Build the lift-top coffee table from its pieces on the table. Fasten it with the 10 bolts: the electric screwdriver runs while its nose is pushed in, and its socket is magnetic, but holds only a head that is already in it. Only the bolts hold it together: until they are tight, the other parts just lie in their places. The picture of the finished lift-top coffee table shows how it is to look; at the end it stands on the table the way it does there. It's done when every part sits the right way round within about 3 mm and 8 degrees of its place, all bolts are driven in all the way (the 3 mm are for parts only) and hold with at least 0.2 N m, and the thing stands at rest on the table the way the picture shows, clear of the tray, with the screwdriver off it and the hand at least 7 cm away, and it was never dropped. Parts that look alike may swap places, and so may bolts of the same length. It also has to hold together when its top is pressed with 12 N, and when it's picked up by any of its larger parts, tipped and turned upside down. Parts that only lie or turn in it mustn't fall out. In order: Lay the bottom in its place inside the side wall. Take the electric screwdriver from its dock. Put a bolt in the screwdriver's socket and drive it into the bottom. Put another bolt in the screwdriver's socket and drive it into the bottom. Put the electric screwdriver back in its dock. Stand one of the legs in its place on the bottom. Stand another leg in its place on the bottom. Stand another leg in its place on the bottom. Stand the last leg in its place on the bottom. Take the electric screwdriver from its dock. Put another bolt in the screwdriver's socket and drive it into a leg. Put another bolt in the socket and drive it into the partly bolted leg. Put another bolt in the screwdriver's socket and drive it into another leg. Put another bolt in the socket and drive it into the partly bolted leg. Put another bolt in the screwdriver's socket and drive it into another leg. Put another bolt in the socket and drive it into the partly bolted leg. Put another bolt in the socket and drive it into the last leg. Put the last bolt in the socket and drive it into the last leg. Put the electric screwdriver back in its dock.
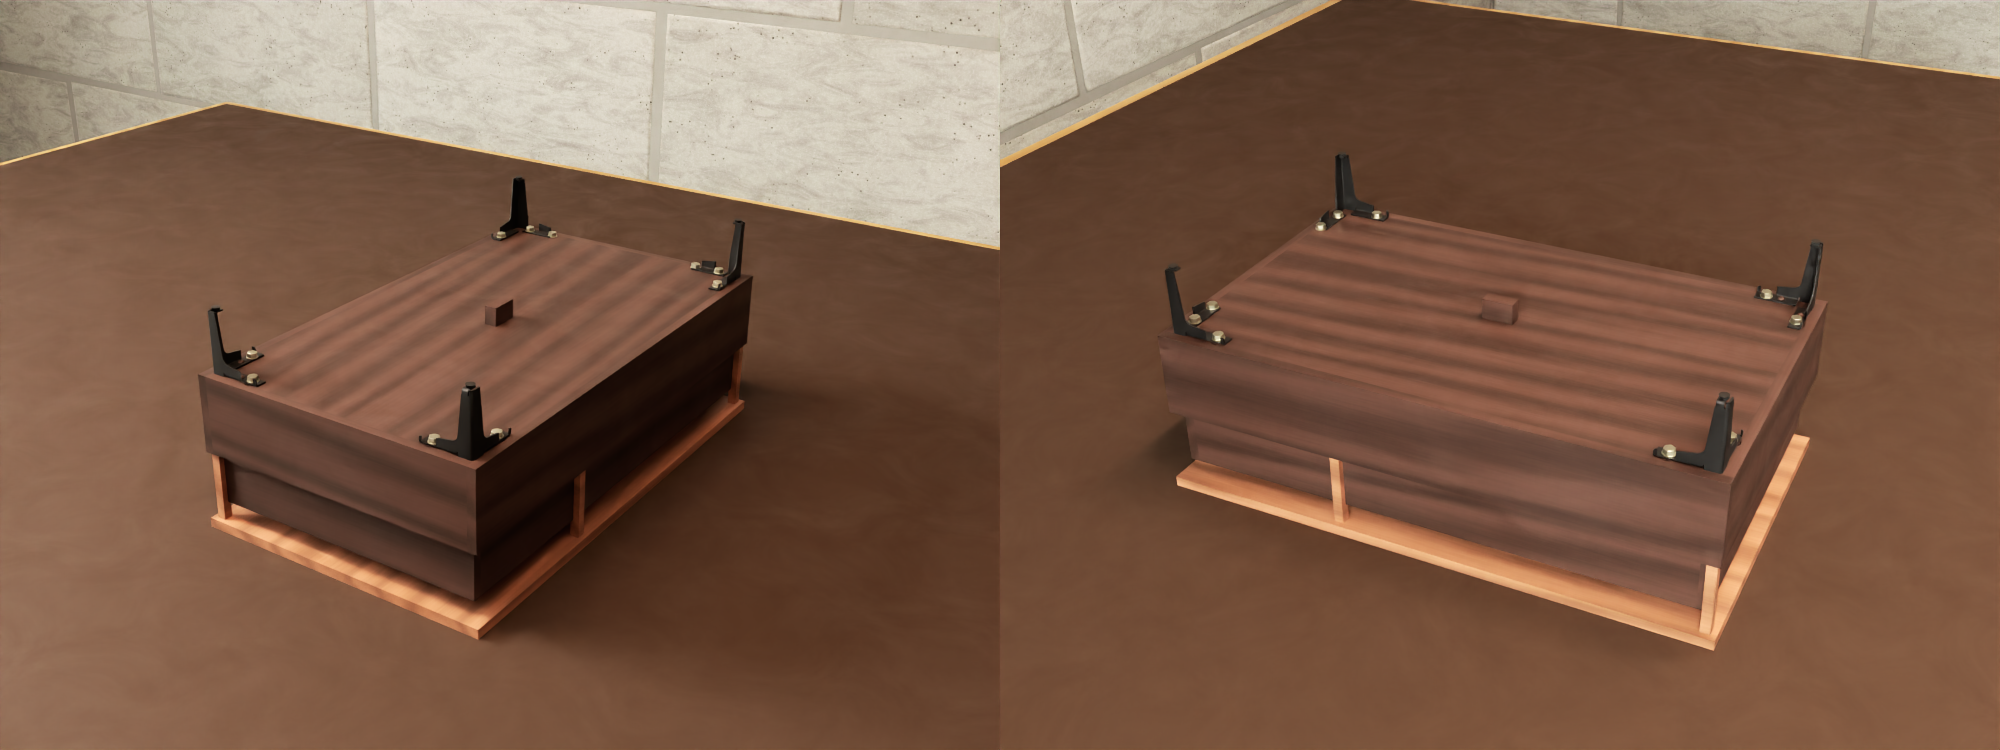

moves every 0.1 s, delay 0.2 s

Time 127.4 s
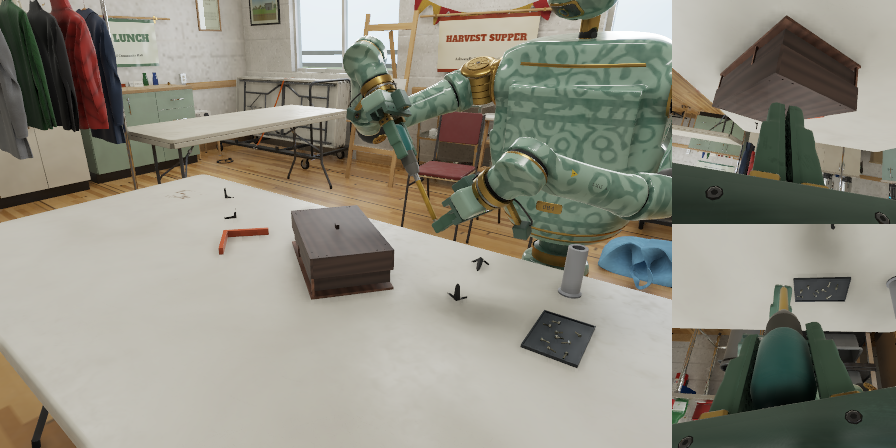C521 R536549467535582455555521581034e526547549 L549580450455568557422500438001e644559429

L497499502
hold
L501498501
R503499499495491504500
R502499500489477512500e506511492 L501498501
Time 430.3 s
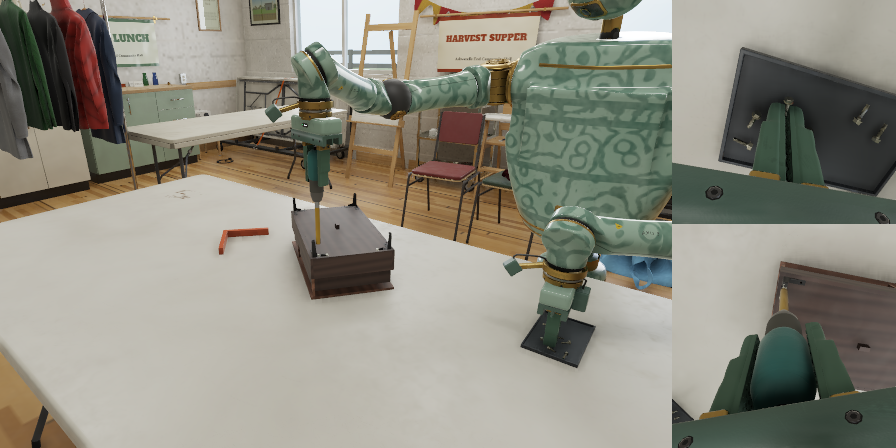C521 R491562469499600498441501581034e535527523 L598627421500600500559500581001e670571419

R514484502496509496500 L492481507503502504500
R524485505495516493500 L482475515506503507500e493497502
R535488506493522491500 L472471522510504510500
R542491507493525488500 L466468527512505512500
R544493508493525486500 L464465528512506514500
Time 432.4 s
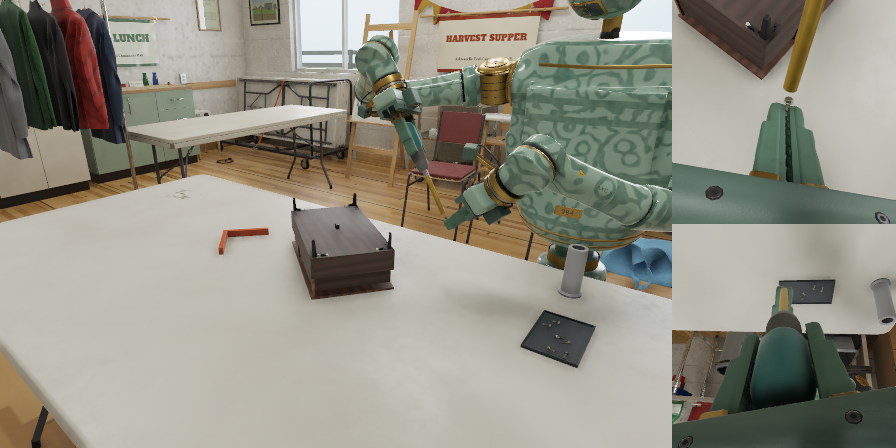C521 R542549474534583456555521581034e530532565 L557582457455570555577501563001e650566431

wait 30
L500499501
L499497501
L498496501
L498497502
L499498502
L500498502
L500498502
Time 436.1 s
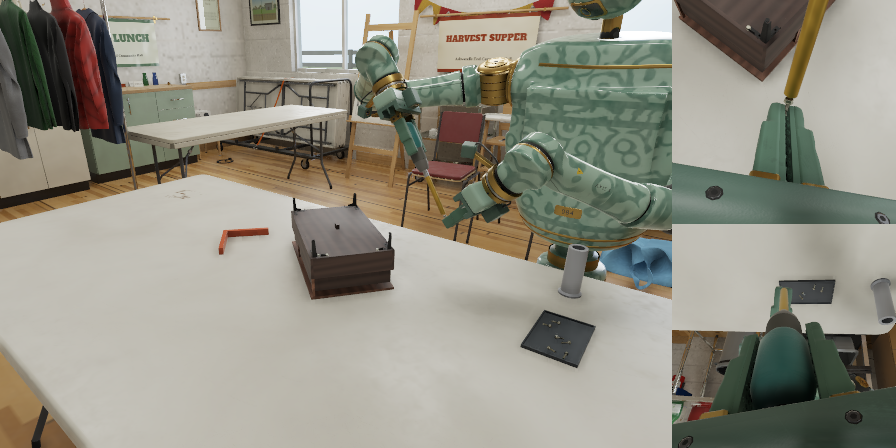C521 R542549474534583456555521581034e530532565 L556581457455570555577501563001e649566431

L499498501
L499498499
L501497500
hold
L500499503
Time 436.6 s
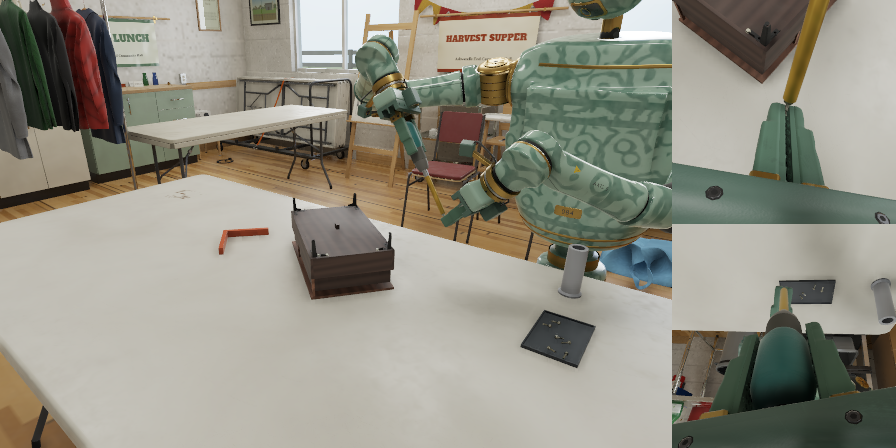C521 R542549474534583456555521581034e530531565 L555581458455570555578501563001e648565431

L499500503
L500499501
R502500500497494502500
R501499500491481509500
R501499501486471515500
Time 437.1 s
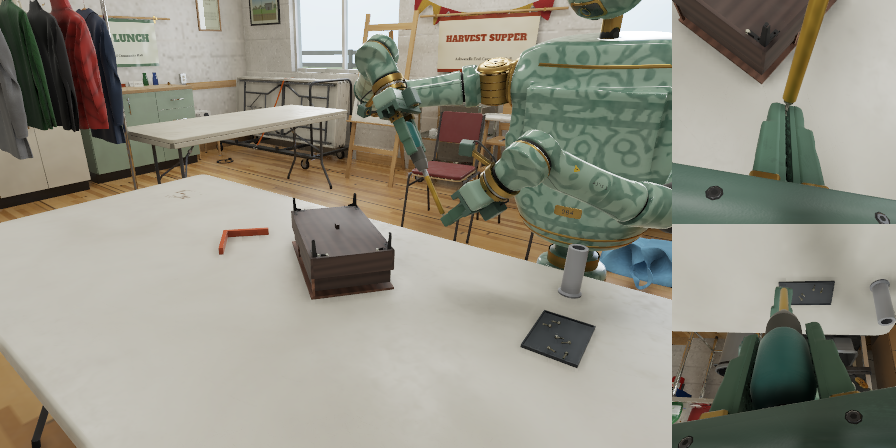C521 R542549474534583456555520581034e530531565 L555580458455570555577501563001e648565431

R501500501484467518500 L500499500
R501500501485466518500
R500499501485466518500
R500500501485466518500
R501499501485466518500
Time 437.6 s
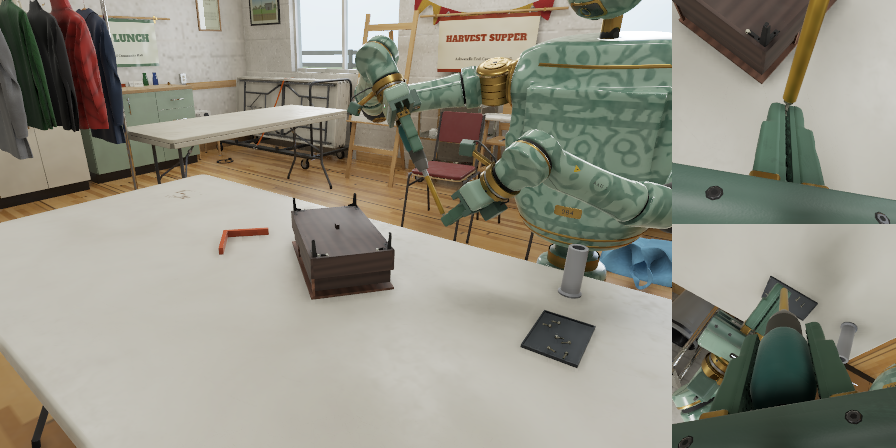C521 R542549475534582455501548588034e530536564 L555580458455570555578501563001e648565431

R501499501488473515500 L501499500
R501498500495489506500 L501498500
R500498500501502498500 L500498501
R500499501504507496500 L500498501
R500499501503507497500
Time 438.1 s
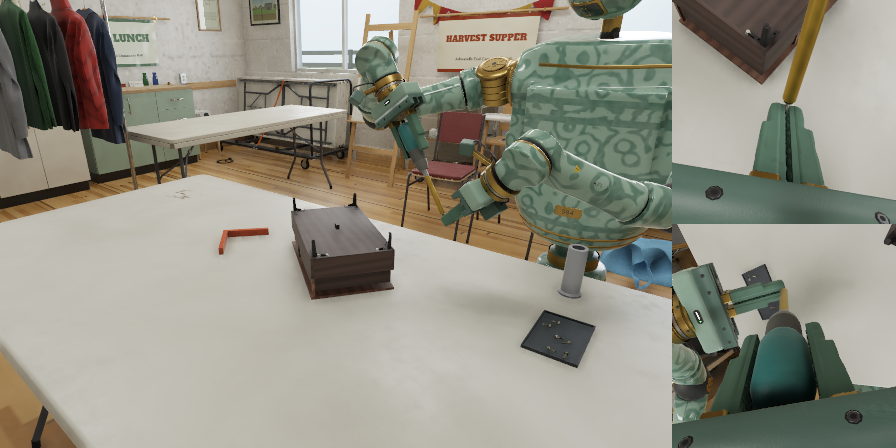C521 R542549475535582454448558563034e531540562 L555580458455570555577501563001e648565431

hold
R500499501501501500500
hold
hold
hold
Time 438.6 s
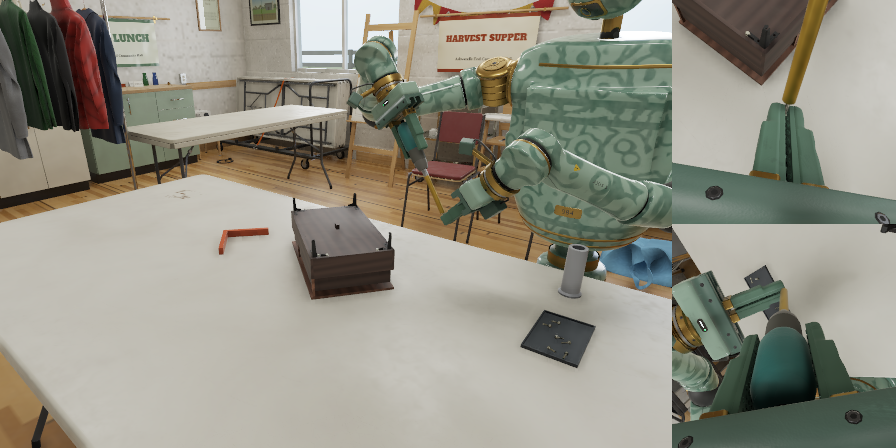C521 R542549475535582454456558569034e531539563 L555580458455570555577501563001e648565431

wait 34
L501500500
L501501499
L501502499500500500515
L502501499500500500511
hold
hold
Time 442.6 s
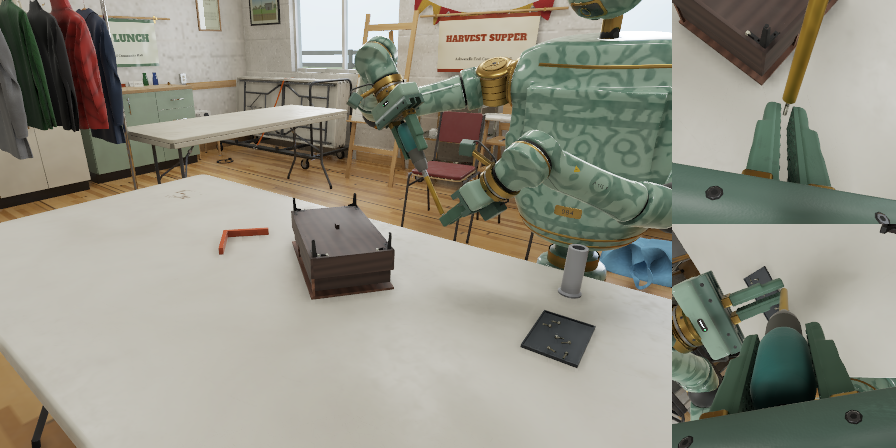C521 R542550475534582454456557569034e531539563 L555581458455570555577501563013e648565431

R501498501
R500497501 L502497499
R496495502 L505494496
R489493504502500502500 L510491491499500499500
R478495503505500504500 L517494487497500497503
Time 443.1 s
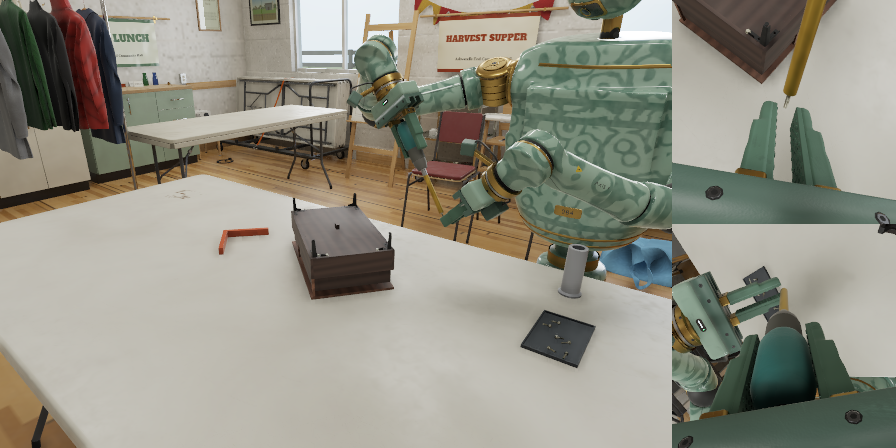C521 R542549476534582454456557569034e531539563 L556580457455570555578501563012e649565431

R466498499508500507500 L525503485495500495500
R458501496510500509500 L531514486492500493497
R454503495511500510500 L535525488489499490500
R453504496512500511500 L537533490487499488500e520506491
R452503497512501512500 L538536491487499487500
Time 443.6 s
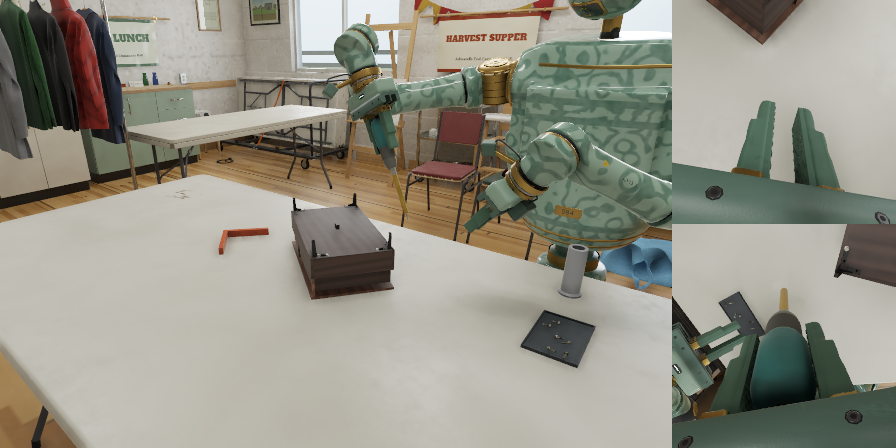C521 R527548476527590465451544575034e529533556 L566581450459577549577501564015e656565423

R451503496512501512500 L539536492486499487500
R450504496512500512500 L539536492486500486500
R454507497511500511500 L539536490486500486500
R461511497509500509500 L540534489486499487500e517505496
R473516497507500507500 L539533489487499488500
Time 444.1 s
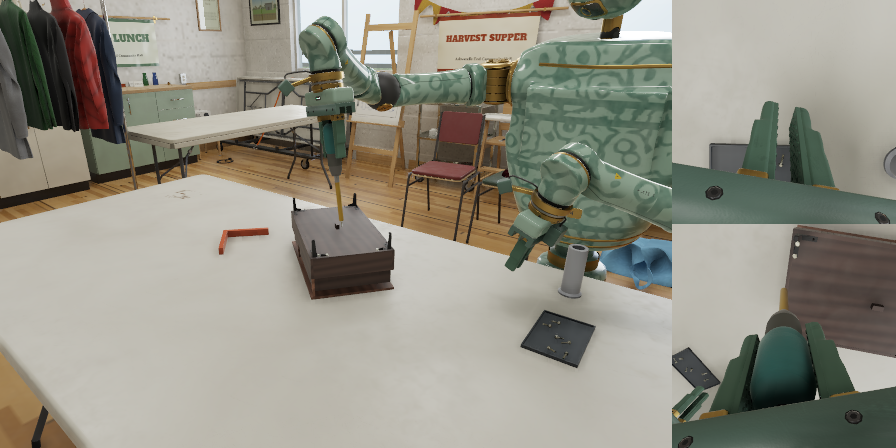C521 R498551474507599489445513583034e530524538 L588601444480595523576500565011e667568418

R487522498504500505500 L536533491488499489500
R495523500 L528532493490499491500
R499521501 L518527496494500494500
R500515501 L510521497497500496500
R500508500 L504513498
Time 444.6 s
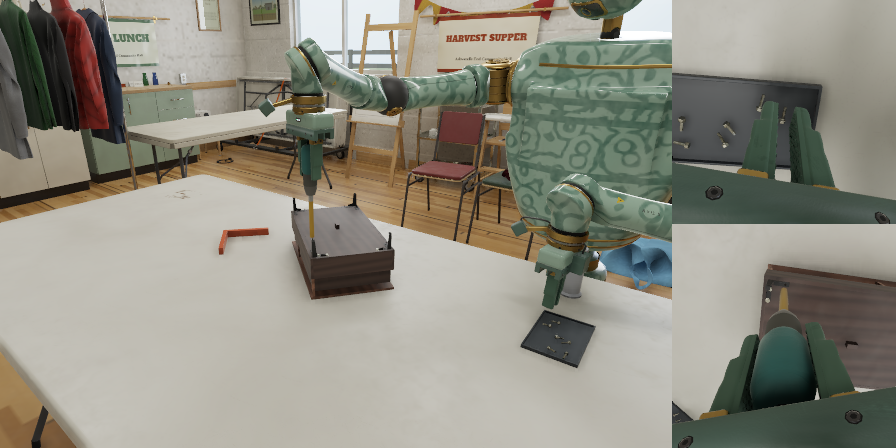C521 R487562474499600498445501584034e533526526 L606619439498600501575501567011e675571417

L501506500
R501499501
R501499501
hold
hold
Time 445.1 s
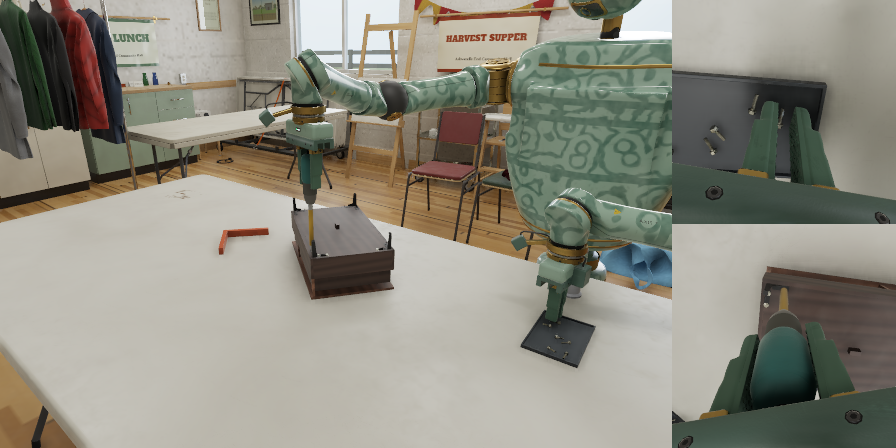C521 R487565474499600498445501583034e533528527 L607624438500600500575500567011e677573419

hold
hold
hold
hold
hold
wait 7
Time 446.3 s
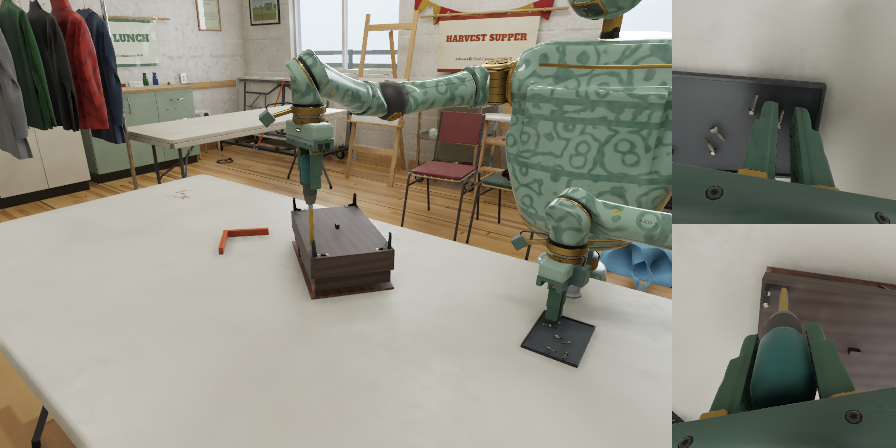C521 R487566474499600498445501583034e533529527 L607624438500600500575500567011e676573419

hold
hold
hold
hold
hold
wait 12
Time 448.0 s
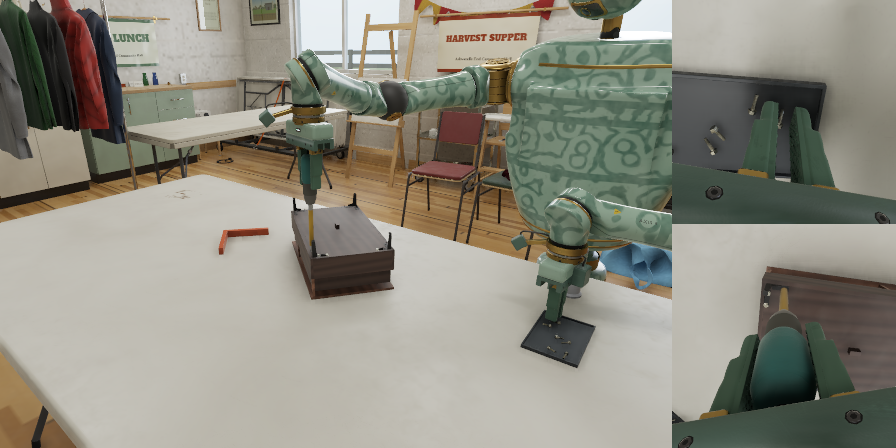C521 R487566474499600498445501583034e533529527 L607624438500600500575500567011e676573419

hold
hold
hold
hold
hold
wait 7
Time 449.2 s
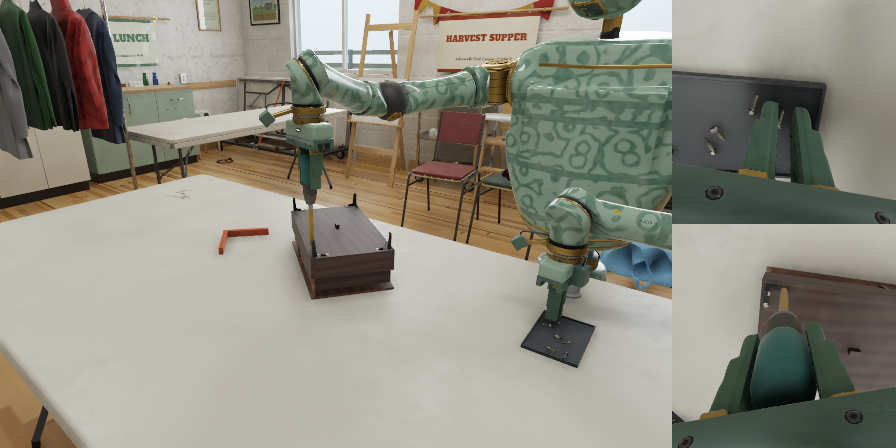C521 R487566474499600498445501583034e533529527 L607624438500600500575500567011e676573419

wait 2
R501500500
R501502501
hold
R502500501
R501499500
R500498501
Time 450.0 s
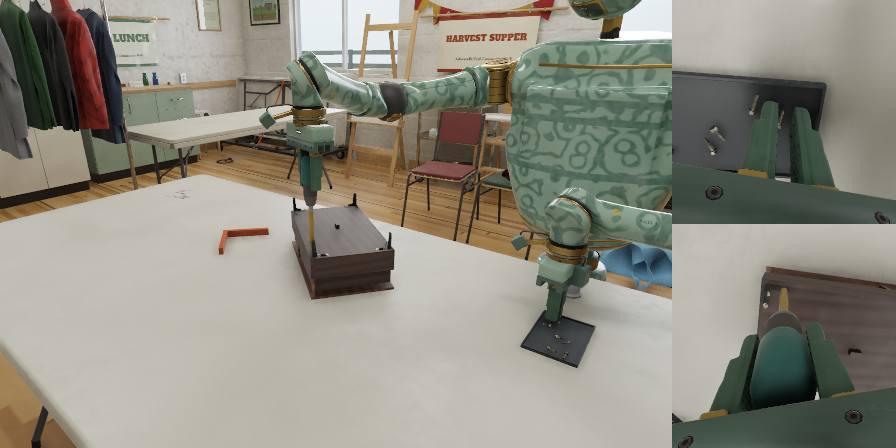C521 R487567474499600498445501583034e533529528 L607624438500600500575500567011e676573419

R499498501
R499498500
R500498499
R502498498
R502499499
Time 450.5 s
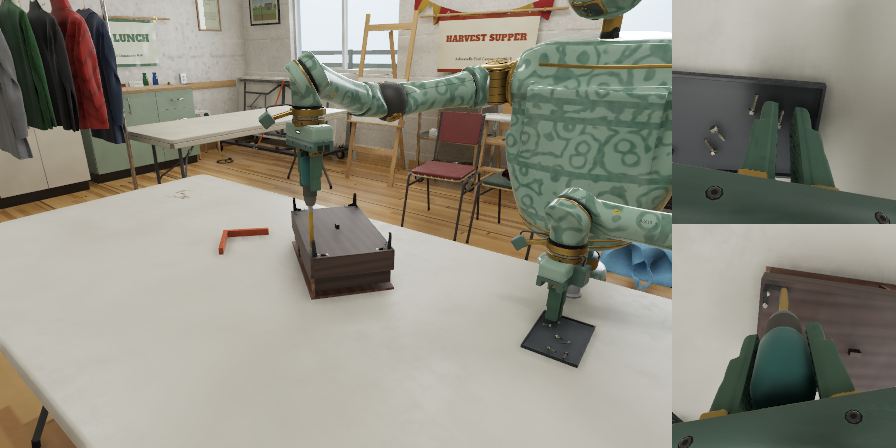C521 R487567474499600498445501583034e533529527 L607624438500600500575500567011e676573419

R500500502
hold
hold
R501500500501500500500
hold
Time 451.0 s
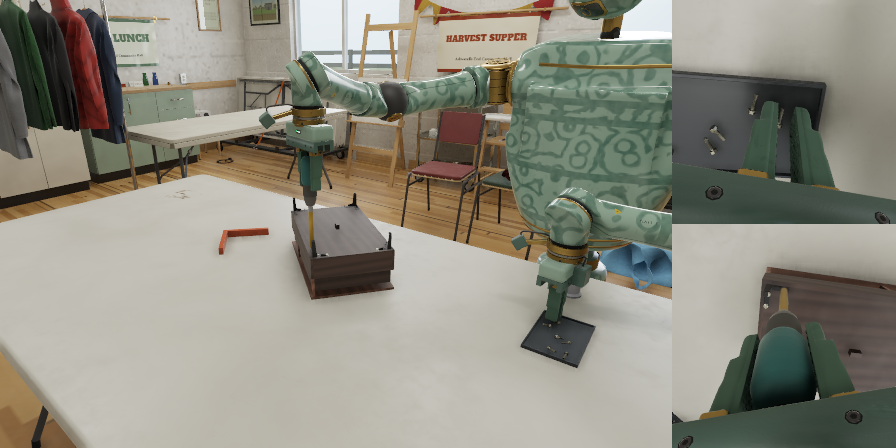C521 R487566474499600498445501583034e533529527 L607624438500600500575500567011e676573419

hold
R500500501
hold
hold
hold
